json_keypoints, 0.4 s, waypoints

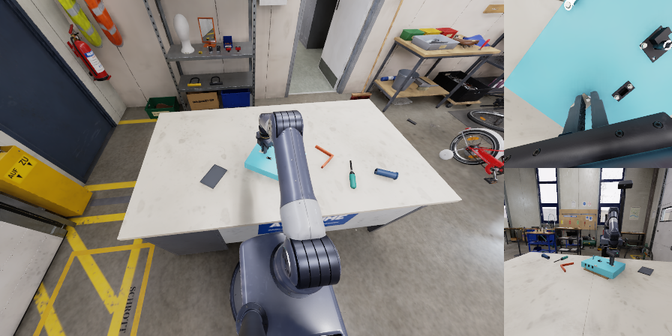R 686 2 81, -1 0 -100, -87 -49 1, 12. Base. Head -6 54. Camera 15 146 842, 58 -6 -81, -10 -99 0
{"arm": {"points": [687.1, 2.6, 200.6, 699.6, 10.2, 80.5, 672.2, -5.4, 80.7]}, "base": [0.0, 0.0, 0.000], "head": [-0.103, 0.941]}

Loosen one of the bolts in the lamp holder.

{"arm": {"points": [686.9, 3.1, 201.0, 700.8, -1.1, 80.9, 670.6, 7.9, 81.2]}}
